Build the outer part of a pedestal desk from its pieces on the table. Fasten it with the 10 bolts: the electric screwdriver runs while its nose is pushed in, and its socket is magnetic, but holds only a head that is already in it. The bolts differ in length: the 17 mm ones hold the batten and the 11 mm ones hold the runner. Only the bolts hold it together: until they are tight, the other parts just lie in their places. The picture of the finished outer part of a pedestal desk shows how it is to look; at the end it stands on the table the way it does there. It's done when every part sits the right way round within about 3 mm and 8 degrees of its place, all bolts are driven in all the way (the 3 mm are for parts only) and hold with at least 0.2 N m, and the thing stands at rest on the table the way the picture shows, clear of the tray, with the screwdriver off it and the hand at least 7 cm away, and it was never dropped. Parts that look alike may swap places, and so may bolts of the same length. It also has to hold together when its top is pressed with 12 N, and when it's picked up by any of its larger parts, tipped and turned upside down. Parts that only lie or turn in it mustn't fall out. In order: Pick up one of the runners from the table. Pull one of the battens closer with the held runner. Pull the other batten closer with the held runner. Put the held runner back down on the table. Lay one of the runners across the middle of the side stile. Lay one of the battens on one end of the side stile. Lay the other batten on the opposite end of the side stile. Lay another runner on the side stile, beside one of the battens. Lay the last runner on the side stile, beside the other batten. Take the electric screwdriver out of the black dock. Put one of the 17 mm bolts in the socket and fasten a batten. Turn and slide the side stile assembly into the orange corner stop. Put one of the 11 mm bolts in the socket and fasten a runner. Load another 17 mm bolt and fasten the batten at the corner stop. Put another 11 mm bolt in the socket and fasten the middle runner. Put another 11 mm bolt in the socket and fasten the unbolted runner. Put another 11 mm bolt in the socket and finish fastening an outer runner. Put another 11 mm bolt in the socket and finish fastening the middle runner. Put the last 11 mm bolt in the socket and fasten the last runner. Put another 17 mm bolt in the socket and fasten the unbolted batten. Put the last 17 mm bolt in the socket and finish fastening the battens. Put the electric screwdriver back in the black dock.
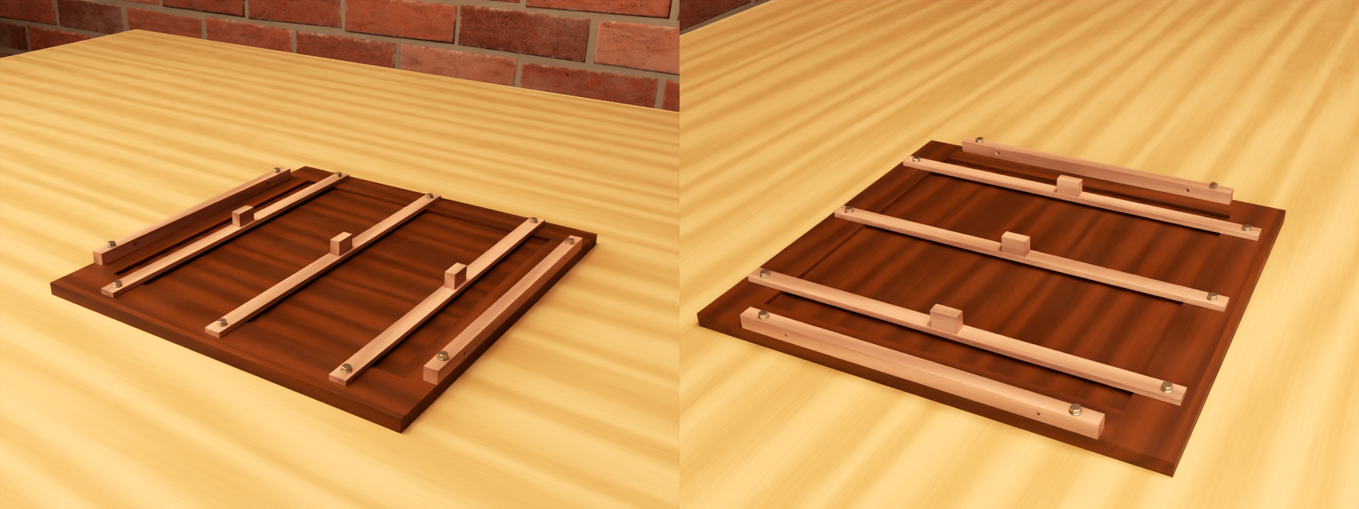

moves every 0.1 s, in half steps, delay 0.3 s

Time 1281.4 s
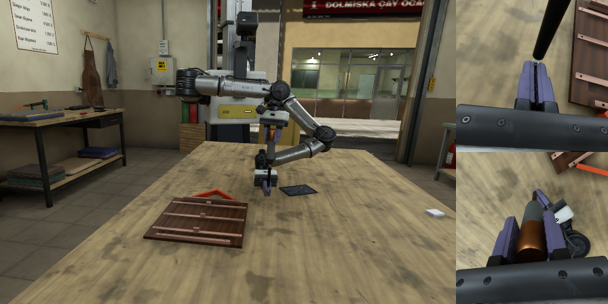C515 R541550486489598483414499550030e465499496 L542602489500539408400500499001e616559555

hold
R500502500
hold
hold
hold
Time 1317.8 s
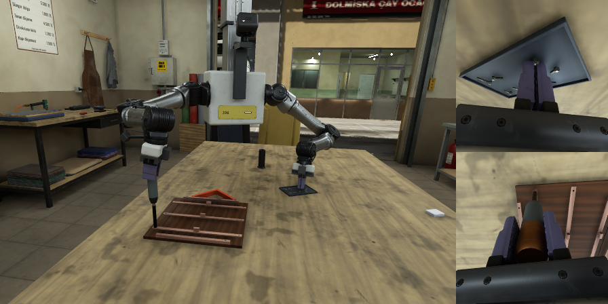C515 R441569441481598501502499600030e406528510 L588615536488596475590499456001e644565612

hold
hold
hold
hold
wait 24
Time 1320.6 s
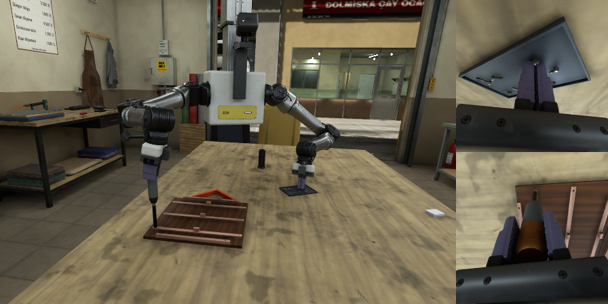C515 R441569441481598501502499600030e406528510 L588615536488596475590499456001e644565612

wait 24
R500504503
R499498507496500502500
R500498521486500501500
R501502541473500500500
R500506554465500501500
R499510555463500499500
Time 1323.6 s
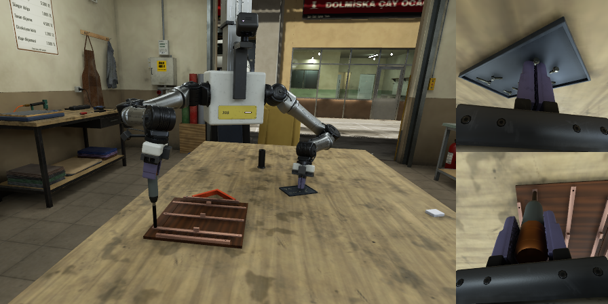C515 R441568443480598497502503600030e404528512 L588615536488596475590499456001e644565612

R500514554465502501500
R502516552465502501500
R500520551465500501500
R497522551465500501500
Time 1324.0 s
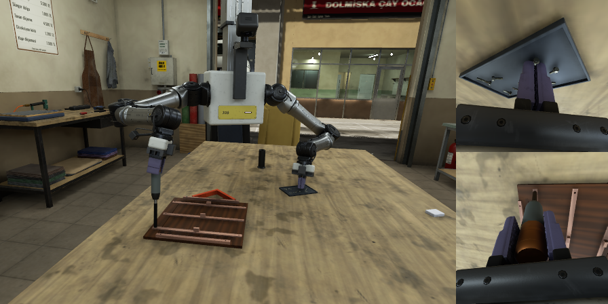C515 R441570454480594472502529596030e390529522 L588615536488596475590499455001e644565612

R499510537476500500500
R500492518
R501484501
hold
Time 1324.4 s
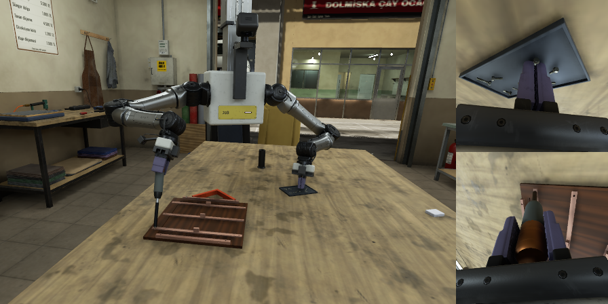C515 R441574465479585451502551586030e382530531 L588615536488596475590499456001e644565612

hold
hold
hold
hold
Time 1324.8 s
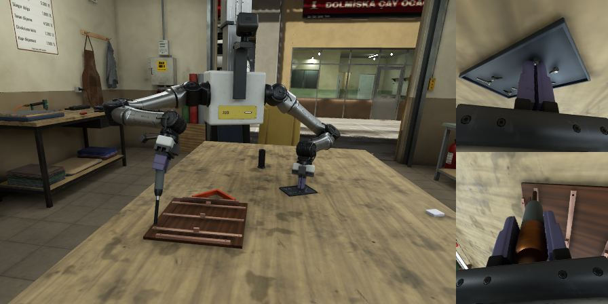C515 R441572465479585451502550586030e382530531 L588615536488596475590499456001e644565612

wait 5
R500492500 L499498499500502500500
R500484500499500501500 L499492499499504499500
R503468500499498501500 L495482488496510496500
R510452501501496501500 L490474475490518494500
R519432503503492503500 L482470457485530490500
R527416505504490504500 L474470442479542484500
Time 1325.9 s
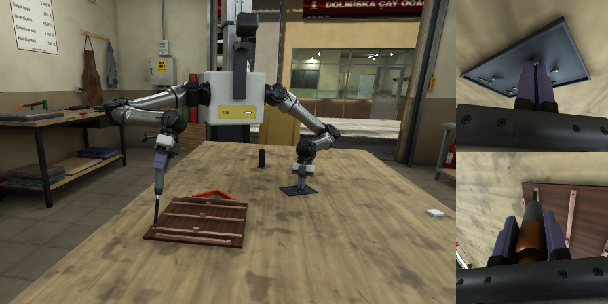C515 R441570465479584451501551586030e382529531 L588614536488596474589499454001e644565611

R536408508506488505500 L467472428475550477500
R545404510507488507500e530472460 L464478417471558472500
R552404511507486507500 L458482412470564468500
R553406510507486507500 L453482411467566465500
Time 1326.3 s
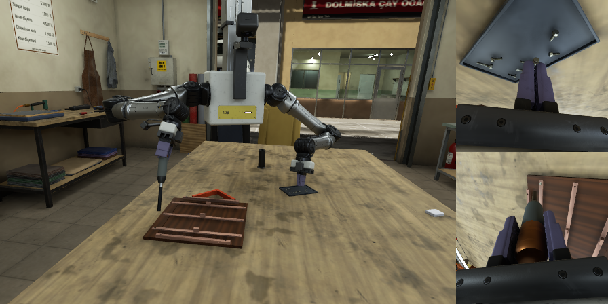C515 R446556466480586452495548588030e385525527 L584608526490593466574484435001e642566602

R556410509509486505500e545448455 L451484419468564461500
R562412512509484505500e544422459 L450488427466562457500
R564416512509482505500e545408465 L449490434467562452500e474494439
R567422514510482506500e549406469 L448492441469560451500
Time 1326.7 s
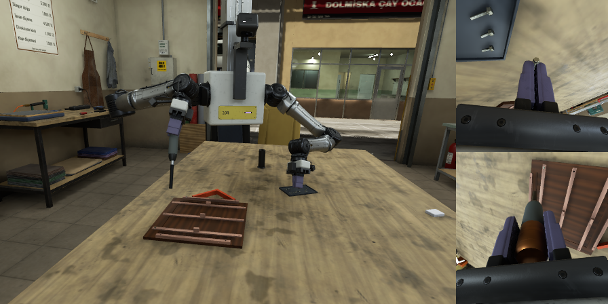C515 R456537468480587456485542589030e394518517 L575604509492586450532455417001e636566587

R569426516510480506500e554406475 L450496451471556448500
R573422517510478506500e556400482 L452490458470554444500
R578434518510478506500e560400489 L451496465469552441500
R583446520510476506500e566402495 L452502473471550439500
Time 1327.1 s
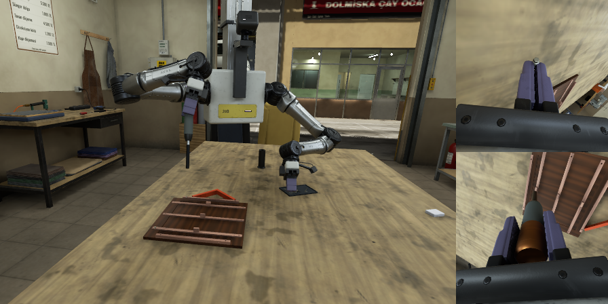C515 R469520471482590460472534590030e404498510 L565602495495575435478435427001e630565575

R589460523513474506500e571412496 L454504483472546438500
R595472520513472506500e579424495 L454506491472544435500
R598492520513472506500e582446492 L456506496475540435500
R595508523512472505500 L457504500476534436500
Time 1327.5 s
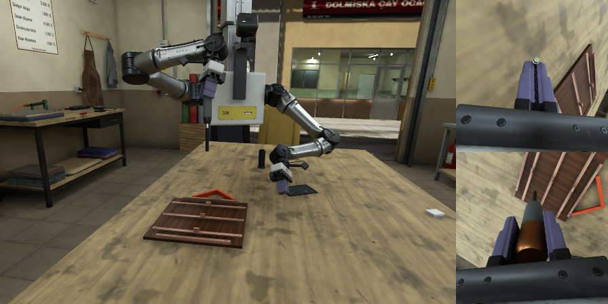C515 R486507475484592465455525586030e418479508 L555602488498562421429444458001e624563566

R591528521512474505500 L463500505480528445500
R589542517512474505500 L471498509482522454500
R585554516512474505500e575520478 L481496507488516468500
R583562518511476502500 L489496504492510479500
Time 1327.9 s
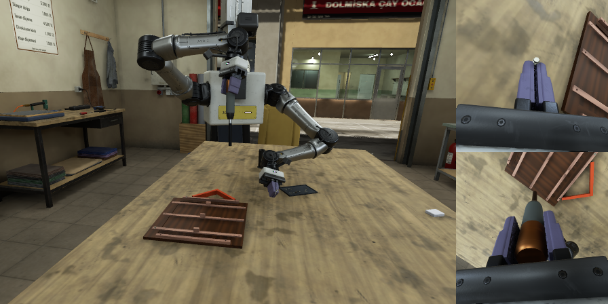C515 R506507479486595471438515577030e434472505 L546603488500547412403479489001e618562559

R578572518511478502500 L494496500496504489500
R573576517509478502500
R565580514509480502500e560540486
R559582512507482501500
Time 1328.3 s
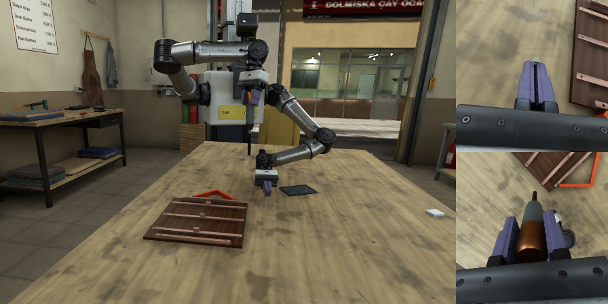C515 R523519482488597477425506566030e450478501 L542602489500539408400500500001e616561557

R547578507506484500500
R537568506504488501500
R523548504504492501500
R513530503
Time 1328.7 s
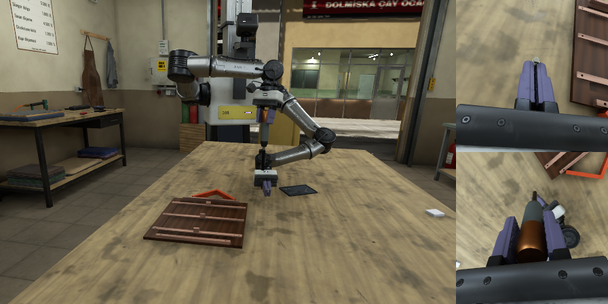C515 R536536485489598481417501555030e461487498 L542602489500539408400500500001e616561557

R506514500500498500500
hold
hold
hold
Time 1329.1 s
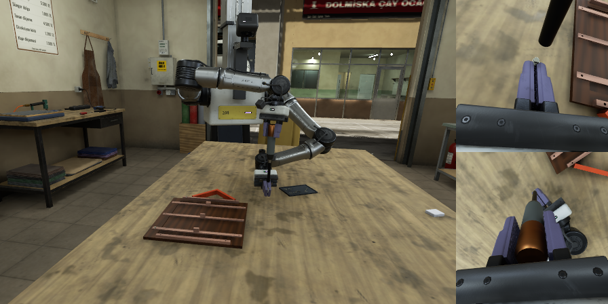C515 R541545486489598483414500551030e465492497 L542602489500539408400500500001e616561557

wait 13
R500500500
R499504501
R499510501
R499514501e499502499
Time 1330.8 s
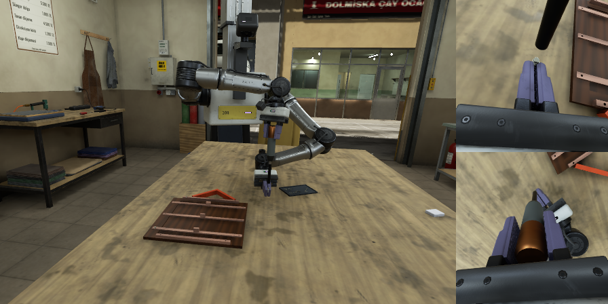C515 R541546486489598483414500550030e465492497 L542602489500539408400500500001e616561557

R500514500
R500512500
R500510500 L500500500
R500506500
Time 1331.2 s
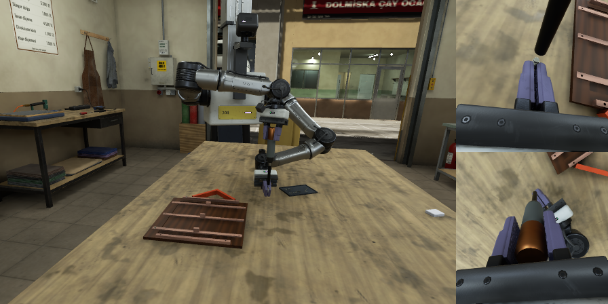C515 R541548486489598483414499551030e465493497 L542602489500539408400500500001e616561557

R501504499 L500498500
hold
hold
hold
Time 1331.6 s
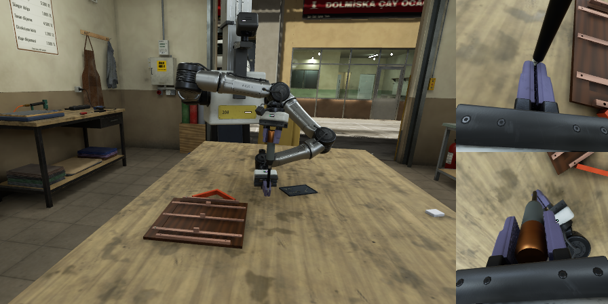C515 R541550486489598483414500550030e465494497 L542602489500539408400500500001e616561557

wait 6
R500500500
R500500503
R500500506
R502500504
hold
